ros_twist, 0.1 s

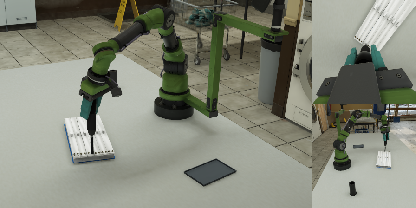R 467 213 939, 15 -25 -96, -86 -50 0, 36. Camera 950 1445 1538, -47 -79 -40, -87 50 3

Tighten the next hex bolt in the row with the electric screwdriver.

twist: {linear: {x: 0.000, y: 0.000, z: 0.000}, angular: {x: 0.00, y: 0.00, z: 0.00}}
gripper: {position: 0.000}
